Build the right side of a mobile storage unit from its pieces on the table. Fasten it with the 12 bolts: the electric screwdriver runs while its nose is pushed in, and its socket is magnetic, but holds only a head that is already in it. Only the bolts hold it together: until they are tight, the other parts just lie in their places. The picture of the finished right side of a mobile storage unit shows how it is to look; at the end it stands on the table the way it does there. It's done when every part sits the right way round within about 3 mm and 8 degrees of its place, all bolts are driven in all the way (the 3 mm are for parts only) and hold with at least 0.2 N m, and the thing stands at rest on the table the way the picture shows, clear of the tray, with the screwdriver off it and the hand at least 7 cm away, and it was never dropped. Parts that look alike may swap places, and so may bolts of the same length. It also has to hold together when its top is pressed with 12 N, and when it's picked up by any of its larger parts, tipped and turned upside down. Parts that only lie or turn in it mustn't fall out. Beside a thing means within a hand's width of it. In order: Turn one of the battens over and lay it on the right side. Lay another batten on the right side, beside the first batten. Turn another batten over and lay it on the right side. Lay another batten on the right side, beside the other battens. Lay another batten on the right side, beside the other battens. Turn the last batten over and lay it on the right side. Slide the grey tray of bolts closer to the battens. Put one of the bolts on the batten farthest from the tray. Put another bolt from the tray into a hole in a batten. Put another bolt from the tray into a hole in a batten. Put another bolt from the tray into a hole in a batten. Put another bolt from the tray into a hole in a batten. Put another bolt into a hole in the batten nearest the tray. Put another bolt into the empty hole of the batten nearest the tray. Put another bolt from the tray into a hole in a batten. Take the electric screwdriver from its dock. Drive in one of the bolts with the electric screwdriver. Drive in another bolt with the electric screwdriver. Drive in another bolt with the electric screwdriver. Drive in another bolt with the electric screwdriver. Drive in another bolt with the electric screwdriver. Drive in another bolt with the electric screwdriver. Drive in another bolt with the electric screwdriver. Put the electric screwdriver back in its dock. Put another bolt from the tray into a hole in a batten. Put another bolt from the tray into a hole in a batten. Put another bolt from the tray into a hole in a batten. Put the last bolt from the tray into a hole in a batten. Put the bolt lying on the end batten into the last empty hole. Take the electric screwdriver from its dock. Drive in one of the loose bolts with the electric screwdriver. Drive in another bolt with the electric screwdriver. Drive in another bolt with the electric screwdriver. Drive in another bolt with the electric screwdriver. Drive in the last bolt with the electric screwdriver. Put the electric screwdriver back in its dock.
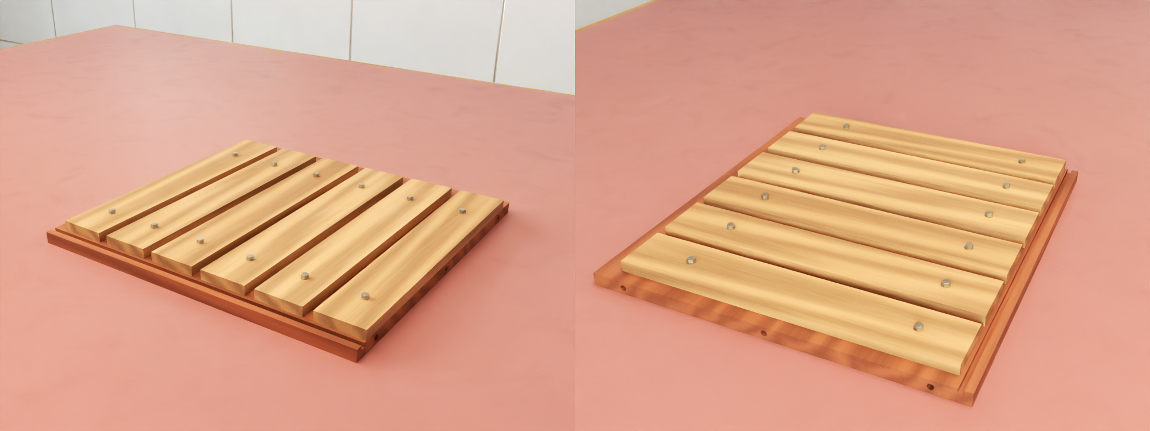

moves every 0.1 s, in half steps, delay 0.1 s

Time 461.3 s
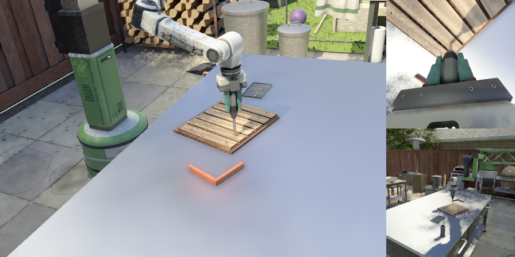C530 R518671565500600500598500520031e449592606

hold
R500510500
hold
hold
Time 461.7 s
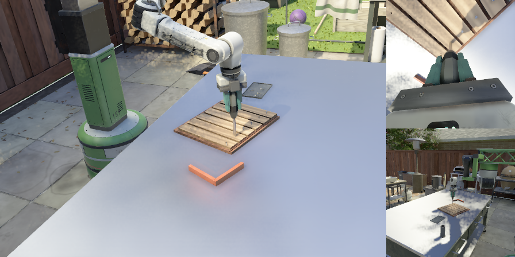C530 R518671565500600500598500520031e449592606

hold
hold
hold
hold
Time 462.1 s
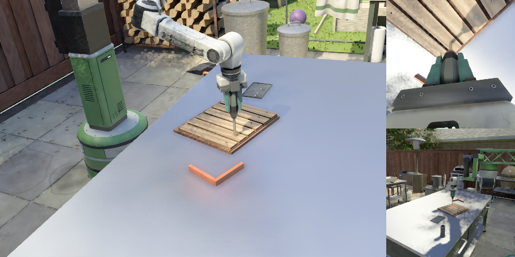C530 R518671565500600500598500520031e449592606

hold
hold
hold
R498510501
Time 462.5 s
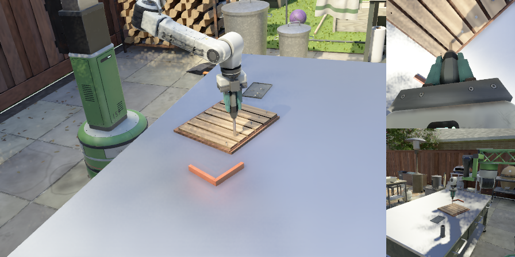C530 R518671565500600500598500520031e449592606

hold
hold
hold
hold
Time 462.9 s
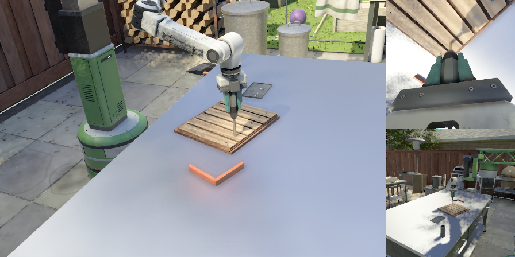C530 R518671565500600500598500520031e449592606

hold
hold
hold
R500510500
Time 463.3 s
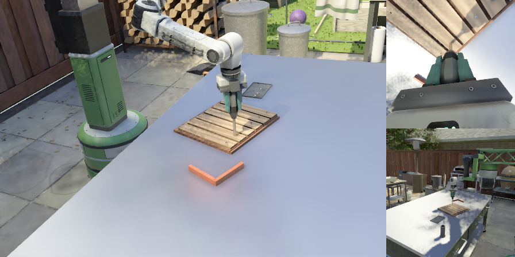C530 R518671565500600500598500520031e449592606

hold
hold
hold
R498508501
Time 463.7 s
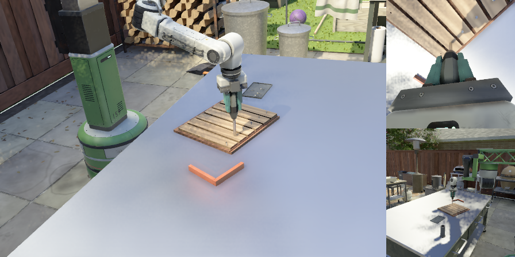C530 R518671565500600500598500520031e449592606

hold
hold
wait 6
R500496500
R500478500
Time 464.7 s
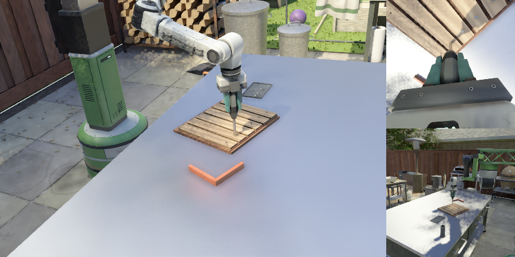C530 R518671565500600500598500520031e449592606

R500470500
R500466500
R511476512
R526490529
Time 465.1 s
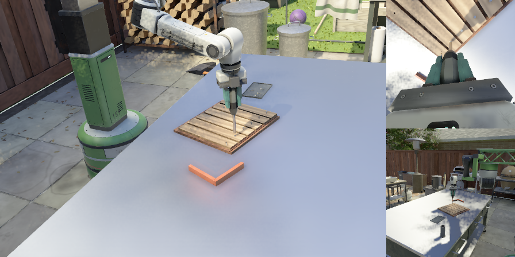C530 R518666565500600499598500520031e448589606

R537498542
R537502542
R527506531
R516510519
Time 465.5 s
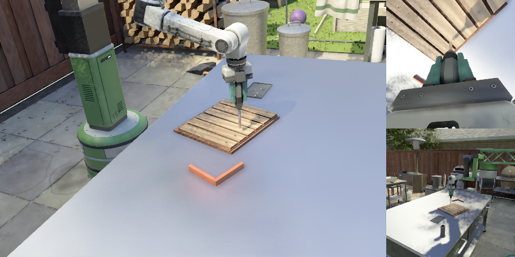C530 R524666572500600499598500520031e451588606

R507510510
hold
hold
hold
